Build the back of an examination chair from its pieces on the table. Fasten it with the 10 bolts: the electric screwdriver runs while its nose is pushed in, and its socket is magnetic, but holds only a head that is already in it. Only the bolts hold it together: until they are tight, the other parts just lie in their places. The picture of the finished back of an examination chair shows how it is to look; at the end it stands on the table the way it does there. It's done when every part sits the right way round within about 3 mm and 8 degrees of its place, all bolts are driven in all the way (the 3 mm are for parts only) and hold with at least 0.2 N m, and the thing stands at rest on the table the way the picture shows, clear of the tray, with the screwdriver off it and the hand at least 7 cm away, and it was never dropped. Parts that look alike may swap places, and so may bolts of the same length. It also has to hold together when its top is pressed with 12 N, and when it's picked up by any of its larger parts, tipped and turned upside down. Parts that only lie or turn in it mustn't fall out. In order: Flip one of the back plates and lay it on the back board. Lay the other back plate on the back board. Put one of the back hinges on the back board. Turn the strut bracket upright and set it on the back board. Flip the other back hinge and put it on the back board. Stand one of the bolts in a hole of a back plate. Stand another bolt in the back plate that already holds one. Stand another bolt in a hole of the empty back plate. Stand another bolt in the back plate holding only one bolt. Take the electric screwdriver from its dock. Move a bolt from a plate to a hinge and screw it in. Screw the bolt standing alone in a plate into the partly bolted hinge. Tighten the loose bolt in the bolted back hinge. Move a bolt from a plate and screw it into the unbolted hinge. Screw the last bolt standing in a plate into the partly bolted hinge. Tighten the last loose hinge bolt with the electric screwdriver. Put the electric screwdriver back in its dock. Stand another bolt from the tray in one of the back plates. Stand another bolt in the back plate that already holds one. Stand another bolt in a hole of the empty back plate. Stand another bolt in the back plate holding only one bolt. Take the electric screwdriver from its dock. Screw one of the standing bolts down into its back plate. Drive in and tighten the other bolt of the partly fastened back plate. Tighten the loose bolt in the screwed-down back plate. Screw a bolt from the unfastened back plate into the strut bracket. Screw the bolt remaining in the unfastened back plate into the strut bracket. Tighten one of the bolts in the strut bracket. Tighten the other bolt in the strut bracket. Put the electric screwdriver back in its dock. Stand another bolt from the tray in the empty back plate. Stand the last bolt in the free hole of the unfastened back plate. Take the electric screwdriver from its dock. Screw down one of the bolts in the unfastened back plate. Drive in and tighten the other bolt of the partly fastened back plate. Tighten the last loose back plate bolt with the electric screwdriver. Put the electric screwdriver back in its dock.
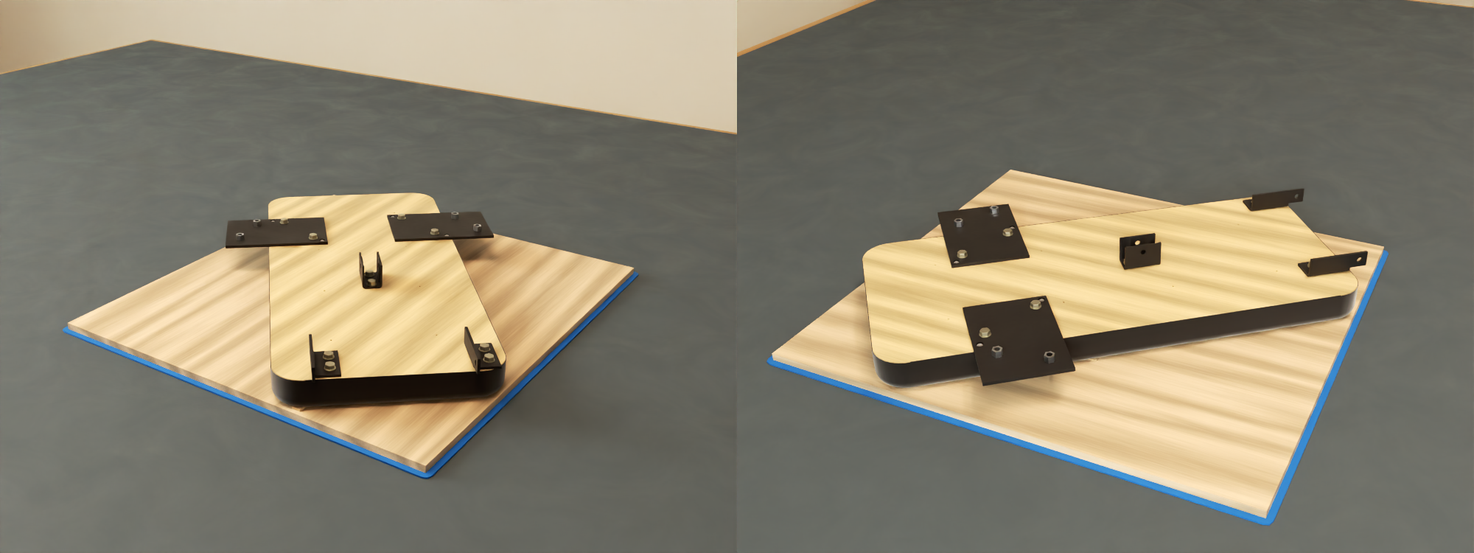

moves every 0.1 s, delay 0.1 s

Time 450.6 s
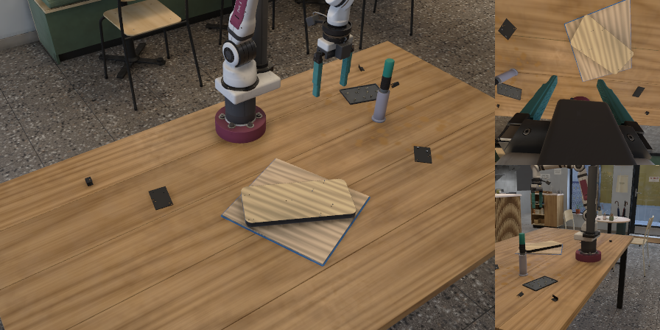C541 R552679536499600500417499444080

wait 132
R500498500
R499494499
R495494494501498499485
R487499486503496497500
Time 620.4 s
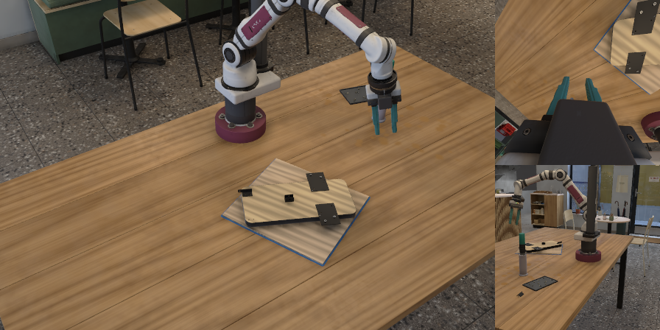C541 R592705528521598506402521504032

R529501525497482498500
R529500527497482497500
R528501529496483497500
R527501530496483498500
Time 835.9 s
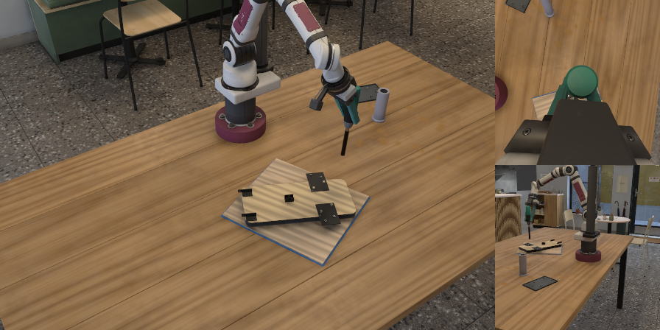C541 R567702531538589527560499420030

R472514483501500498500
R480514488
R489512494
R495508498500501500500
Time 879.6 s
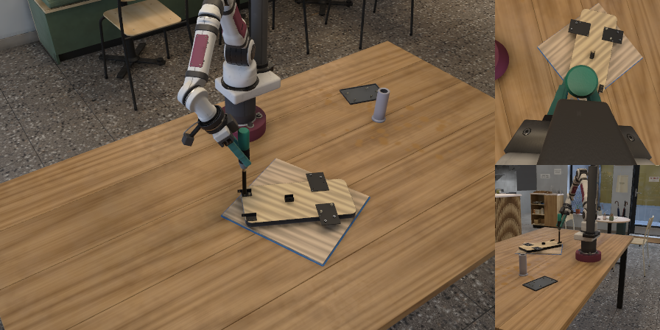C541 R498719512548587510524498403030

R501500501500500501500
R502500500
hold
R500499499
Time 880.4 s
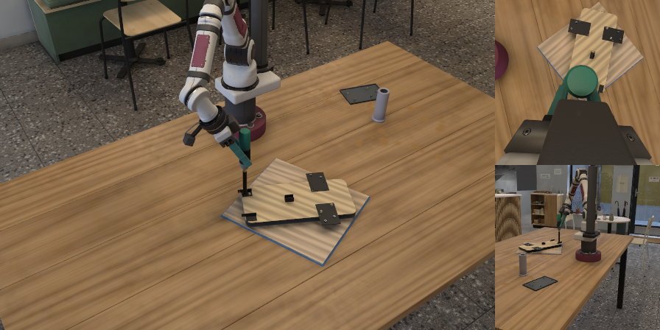C541 R498720512548587511524499403030

R499500501
R500501502
hold
R500500499
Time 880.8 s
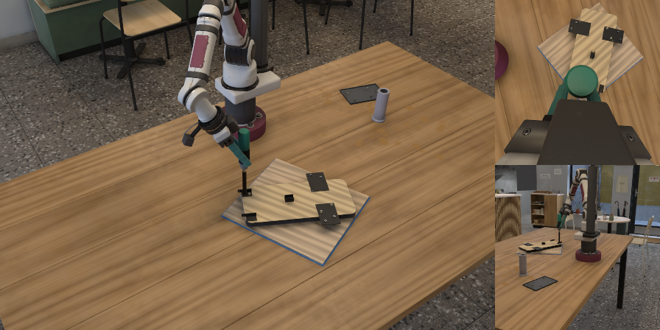C541 R498720513548587510524498403030

hold
hold
R500500500
hold
hold
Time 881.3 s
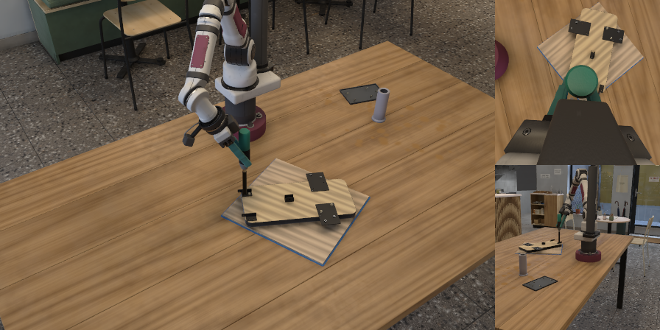C541 R498720512548587511524499403030

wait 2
R500501500
R500502500
R500503500
R500504500
hold
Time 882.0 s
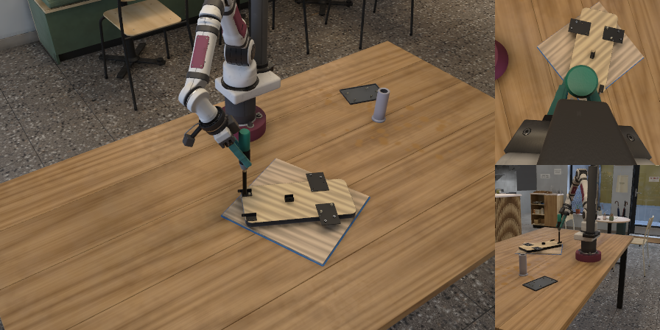C541 R498720512548587511524499403030

R500503500
hold
R500503500
hold
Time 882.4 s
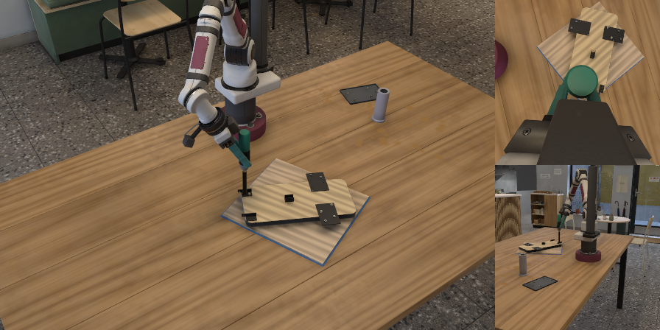C541 R498721512548587511524499403030

hold
hold
hold
hold
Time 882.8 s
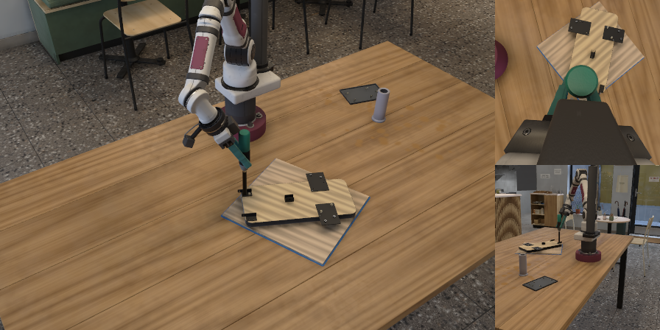C541 R498721512548587511524499403030

hold
R500503500
hold
hold
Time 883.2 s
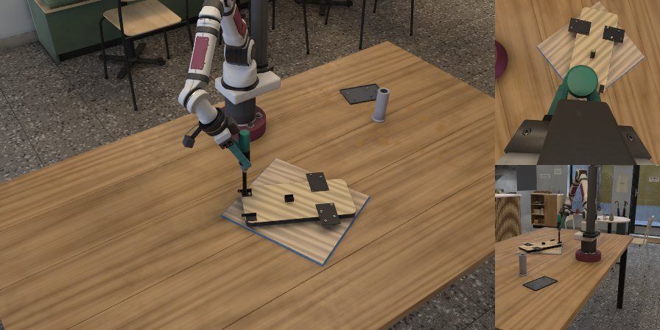C541 R498721512548587511524499403030

hold
R500503501
hold
R500503500
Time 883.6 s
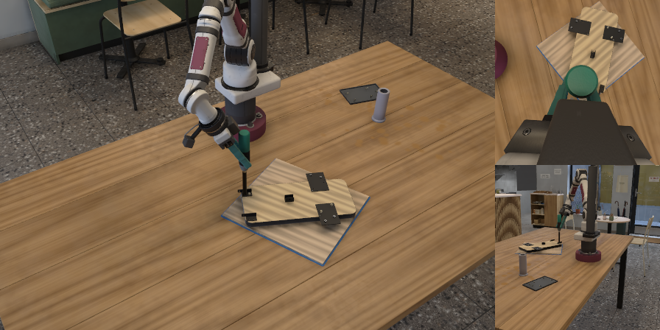C541 R498721512548587510524498403030

hold
hold
R500502500
hold
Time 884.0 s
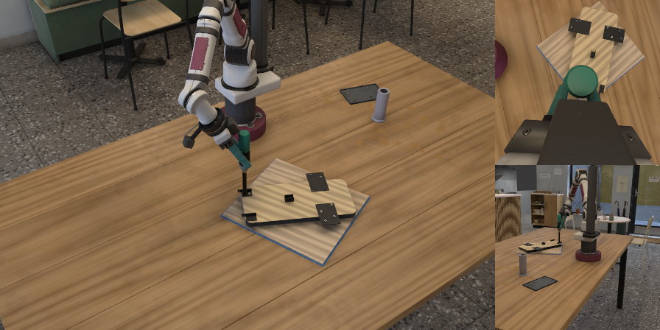C541 R498721512548587511524499403030

hold
hold
hold
hold
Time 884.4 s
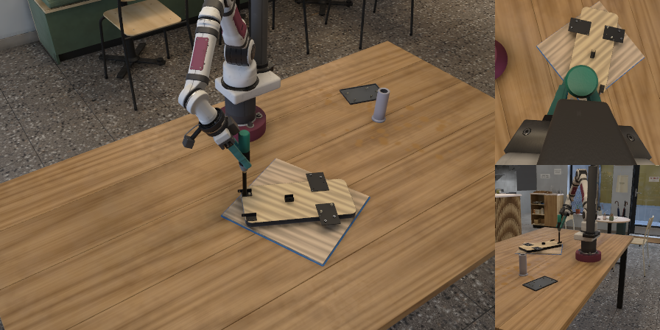C541 R498721512548587511524499403030

hold
hold
hold
hold
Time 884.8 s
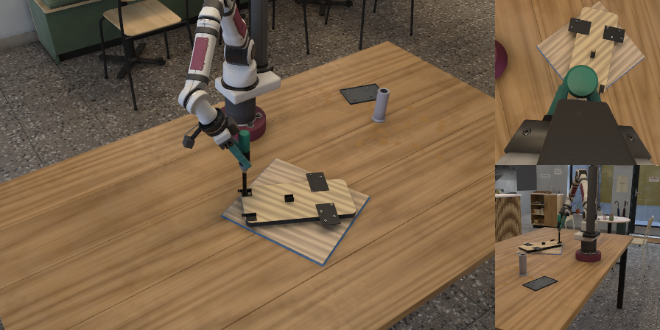C541 R498721512548587511524499403030

hold
hold
hold
R500502500500501500500
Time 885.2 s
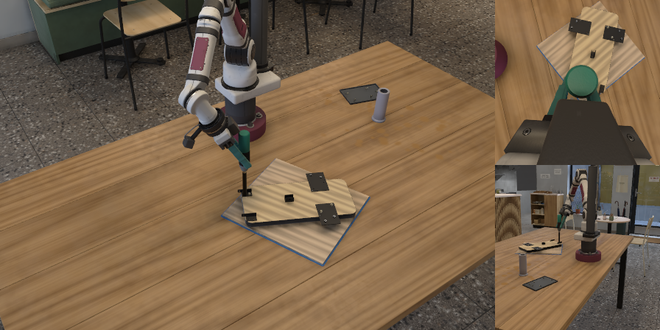C541 R498721512548587511524499403030

hold
R500502500
hold
hold
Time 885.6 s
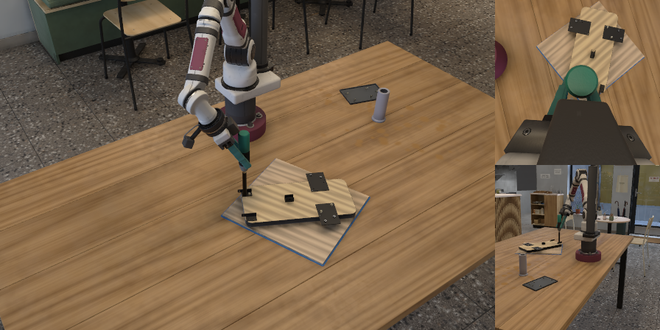C541 R498721512549587511523499403030

hold
hold
hold
hold
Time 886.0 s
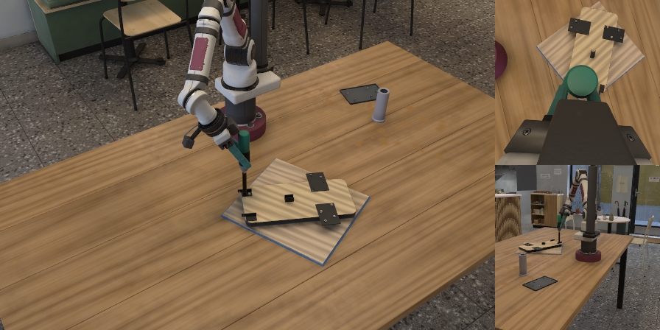C541 R498721512549587511523499403030

hold
hold
hold
hold
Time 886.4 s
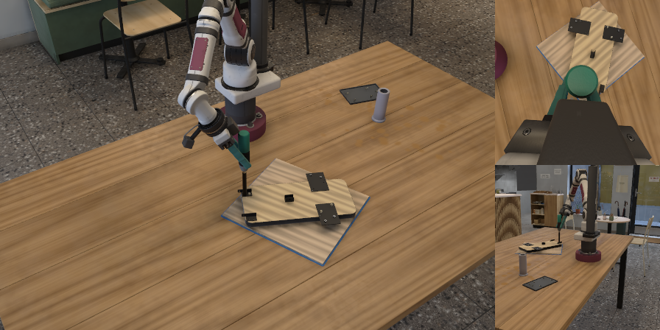C541 R498721512549587511523499403030

hold
hold
hold
hold
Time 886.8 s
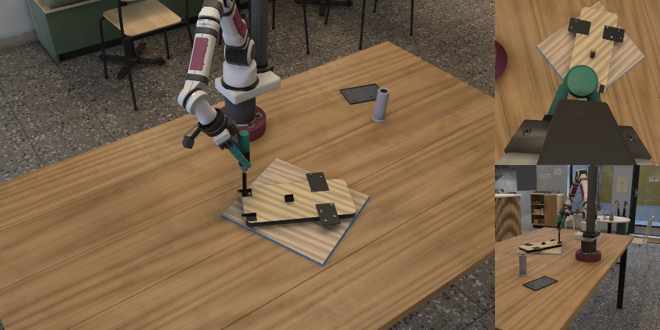C541 R498721512549587511523499403030

hold
hold
hold
hold
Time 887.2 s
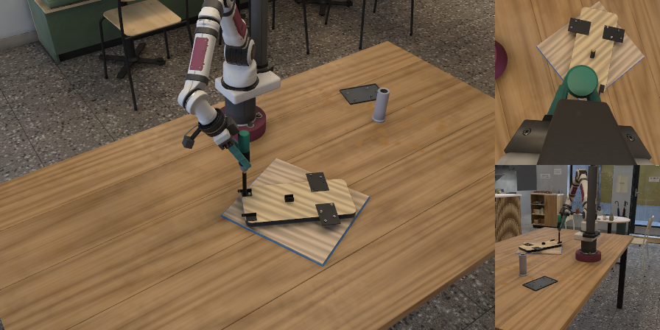C541 R498721512549587511523499403030

hold
hold
hold
hold
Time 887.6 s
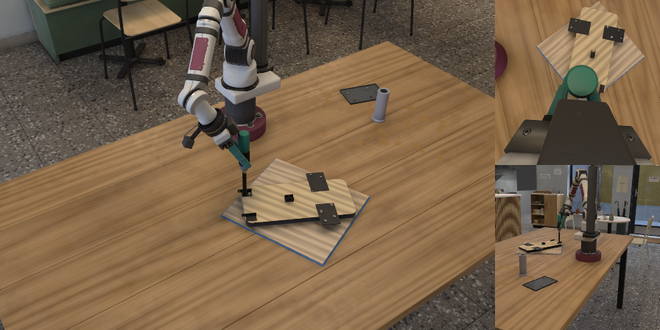C541 R498721512549587511523499403030

hold
hold
hold
hold
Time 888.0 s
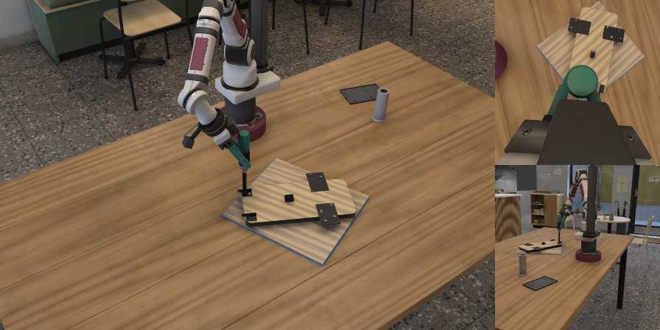C541 R498721512549587511523499403030

hold
hold
hold
hold
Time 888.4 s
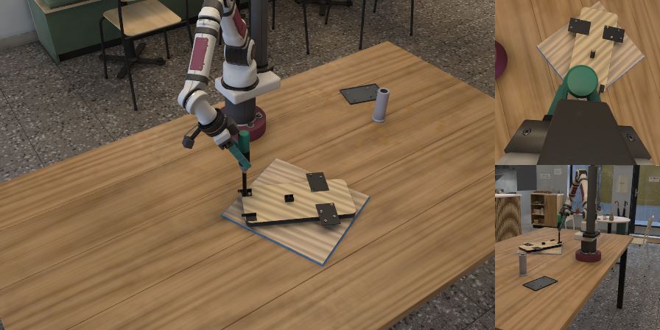C541 R498721512549587511523499403030

hold
hold
hold
hold
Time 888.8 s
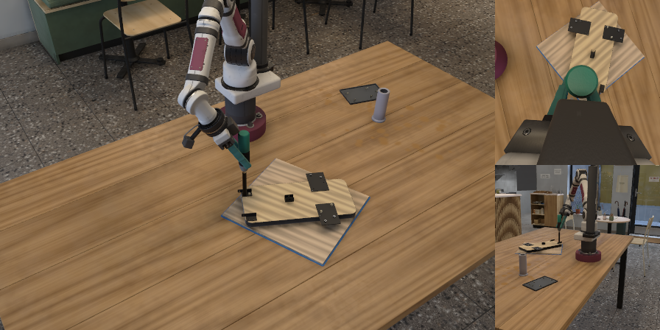C541 R498721512549587511523499403030

hold
hold
hold
hold
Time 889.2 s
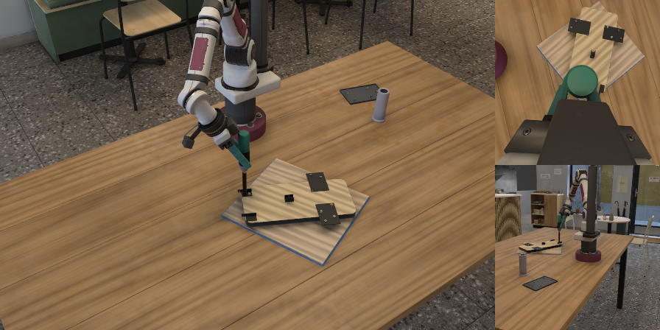C541 R498721512549587511523499403030

hold
hold
hold
hold
